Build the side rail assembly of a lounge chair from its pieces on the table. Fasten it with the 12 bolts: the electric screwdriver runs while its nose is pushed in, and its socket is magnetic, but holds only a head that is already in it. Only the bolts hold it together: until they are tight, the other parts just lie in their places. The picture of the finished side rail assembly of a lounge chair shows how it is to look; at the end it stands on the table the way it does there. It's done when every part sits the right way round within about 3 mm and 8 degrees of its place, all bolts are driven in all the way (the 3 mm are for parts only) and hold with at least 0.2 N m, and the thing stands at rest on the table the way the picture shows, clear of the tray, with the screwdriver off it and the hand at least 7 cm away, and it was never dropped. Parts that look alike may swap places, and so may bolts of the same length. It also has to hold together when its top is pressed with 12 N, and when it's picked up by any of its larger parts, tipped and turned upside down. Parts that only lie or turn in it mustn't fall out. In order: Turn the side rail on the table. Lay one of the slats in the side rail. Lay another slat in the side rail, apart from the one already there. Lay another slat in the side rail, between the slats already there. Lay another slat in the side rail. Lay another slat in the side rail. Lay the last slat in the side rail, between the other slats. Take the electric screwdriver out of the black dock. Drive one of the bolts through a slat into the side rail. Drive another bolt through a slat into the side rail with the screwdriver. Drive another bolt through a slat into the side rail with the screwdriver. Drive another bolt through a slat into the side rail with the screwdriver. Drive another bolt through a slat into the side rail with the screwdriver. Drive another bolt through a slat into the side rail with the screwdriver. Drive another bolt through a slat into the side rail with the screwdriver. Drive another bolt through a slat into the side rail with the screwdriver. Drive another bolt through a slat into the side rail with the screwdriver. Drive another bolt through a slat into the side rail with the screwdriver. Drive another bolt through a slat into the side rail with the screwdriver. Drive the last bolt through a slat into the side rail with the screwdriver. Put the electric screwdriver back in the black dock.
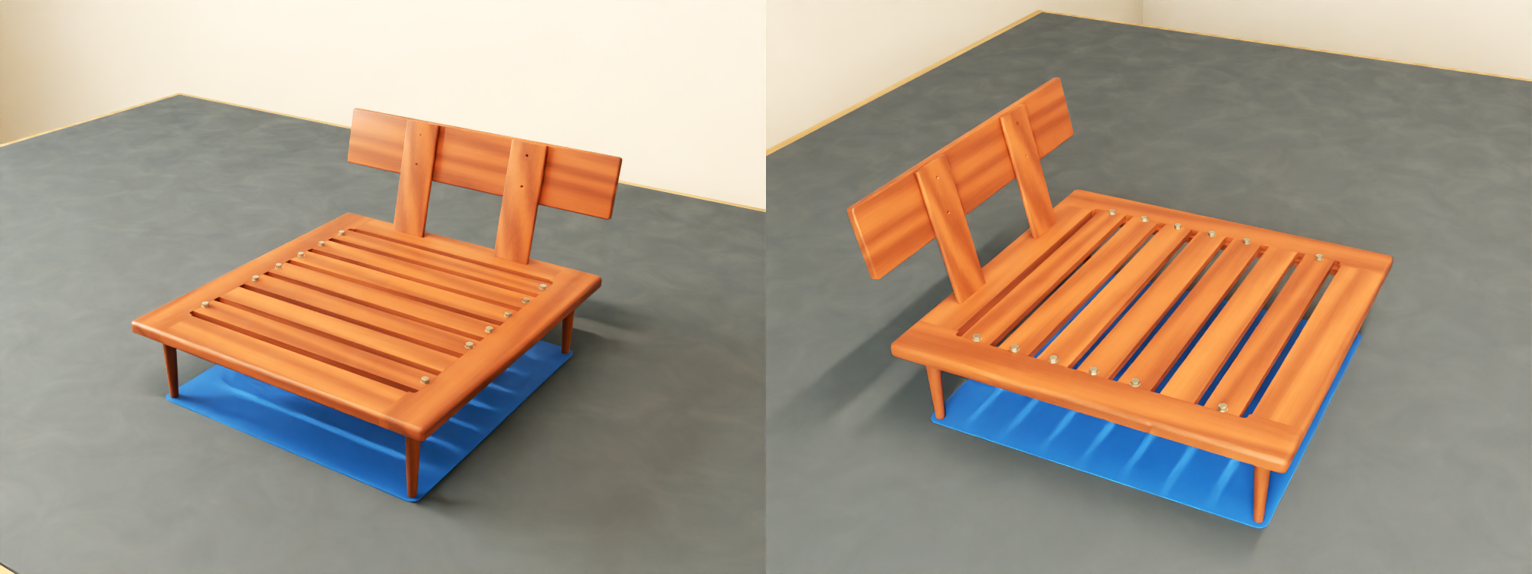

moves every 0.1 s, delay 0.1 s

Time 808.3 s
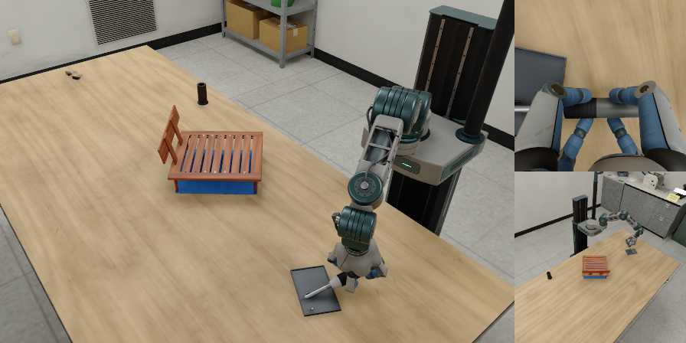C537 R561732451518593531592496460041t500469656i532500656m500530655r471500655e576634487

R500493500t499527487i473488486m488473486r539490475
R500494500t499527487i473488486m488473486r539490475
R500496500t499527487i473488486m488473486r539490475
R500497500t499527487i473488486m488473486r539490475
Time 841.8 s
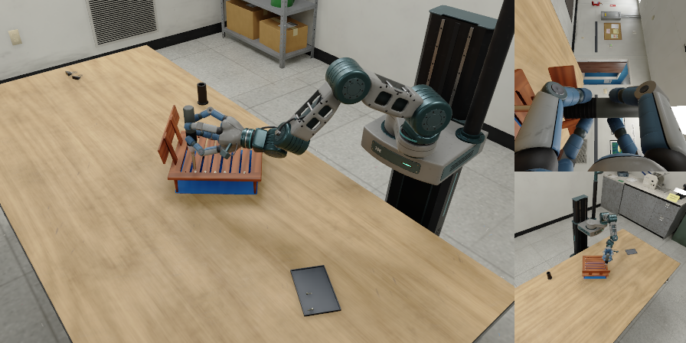C537 R448686549404498527520429568042t500469656i532500656m500530656r470500656e555635526

Rt499527487i473488487m488473486r539490475
Rt498527487i473488487m488473486r539490475
Rt498527487i473488487m488473486r539490475
Rt498527487i473488487m488473486r539490475
Rt498527487i473488487m488473486r539490475
Rt498527487i473488487m488473486r539490475
Rt498527487i473488487m488473486r539490475
Rt498527487i473488487m488473486r539490475
Rt498527487i473488487m488473486r539490475
Rt498527487i473488487m488473486r539490475
Rt498527487i473488487m488473486r539490475
Rt498527487i473488487m488473486r539490475
Rt498527487i473488487m488473486r539490475
Rt498527487i473488487m488473486r539490475
Rt498527487i473488487m488473486r539490475
Rt498527487i473488487m488473486r539490475
Rt498527487i473488487m488473486r539490475
Rt498527487i473488487m488473486r539490475
Rt498527487i473488487m488473486r539490475
Rt498527487i473488487m488473486r539490475
Rt498527487i473488487m488473486r539490475
Rt498527487i473488487m488473486r539490475
Rt498527487i473488487m488473486r539490475
Rt498527487i474488487m488473486r539490475
Rt498527487i474488487m488473486r539490475
Rt498527487i474488487m488473486r539490475
Rt498527487i474488487m488473486r539490475
Rt498527487i474488487m488473486r539490475
Rt498527487i474488487m488473486r539490475
Rt498527487i474488487m488473486r539490475
Rt498527487i474488487m488473486r539490475
Rt498527487i474488487m488473486r539490475
Rt498527487i474488487m488473486r539490475
Rt498527487i474488487m488473486r539490475
Rt498527487i474488487m488473486r539490475
Rt498527487i474488487m488473486r539490475
Rt498527487i474488487m488473486r539490475
Rt498527487i474488487m488473486r539490475
Rt498527487i474488487m488473486r539490475
Rt498527487i474488487m488473486r539490475
Rt498527487i474488487m488473486r539490475
Rt498527487i474488487m488473486r539490475
Rt498527487i474488488m488473486r539490475
Rt498527487i474488488m488473486r539490475
Rt498527487i474488487m488473486r539490475
Rt498527487i474488487m488473486r539490475
Rt498527487i474488487m488473486r539490475
Rt498527487i474488488m488473486r539490475
Rt498527487i474488488m488473486r539490475
Rt498527487i474488487m488473486r539490475
Rt498527487i474488487m488473486r539490475
Rt498527487i474488488m488473486r539490475
Rt498527487i474488488m488473486r539490475
Rt498527487i474488488m488473486r539490475
Rt498527487i474488488m488473486r539490475
Rt498527487i474488488m488473486r539490475
Rt498527487i474488488m488473486r539490475
Rt498527487i474488488m488473486r539490475
Rt498527487i474488488m488473486r539490475
Rt498527487i474488488m488473486r539490475
Rt498527487i474488488m488473486r539490475
Rt498527487i474488488m488473486r539490475
Rt498527487i474488488m488473486r539490475
Rt498527487i474488488m488473486r539490475
Rt498527487i474488488m488473486r539490475
Rt498527487i474488488m488473486r539490475
Rt498527487i474488488m488473486r539490475
Rt498527487i474488488m488473486r539490475
Rt498527487i474488488m488473486r539490475
Rt498527487i474488488m488473486r539490475
Rt498527487i474488488m488473486r539490475
Rt498527487i474488488m488473486r539490475
Rt498527487i474488488m488473486r539490475
Rt498527487i474488488m488473486r539490475
Rt498527487i474488488m488473486r539490475
Rt498527487i474488488m488473486r539490475
R501497500t498527487i474488488m488473486r539490475
R500491498501500499500t498527487i474488488m488473486r539490475
R500485493502499496500t498527487i474488488m488473486r539490475
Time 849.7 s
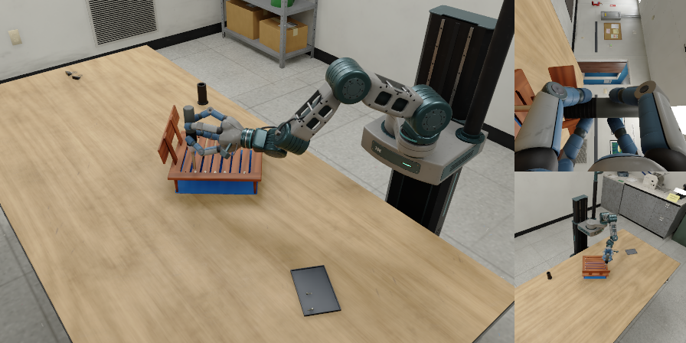C537 R448685548404498527520429568042t500469656i532500656m500530656r470500656e556634526

R499482481505498490500t498527487i474488488m488473486r539490475
R498484468508496484500t498527487i474488488m488473486r539490475
R500493457511493481500t498527487i474488488m488473486r539490475
R503504453513490479500t498527487i474488488m488473486r539490475
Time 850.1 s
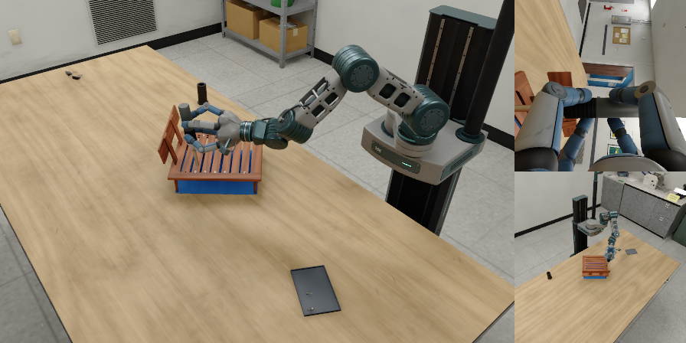C537 R448680541403509524508423563042t500469656i532500656m500530656r470500656e560625525

R506515454513488480500t498527486i474488487m488473486r539490475
R508521456512488483500t498527486i474488487m488473486r539490475
R512525458511487484500t498527487i474488488m488473486r539490475
R515525456510486485500t498527487i474488488m488473486r539490475
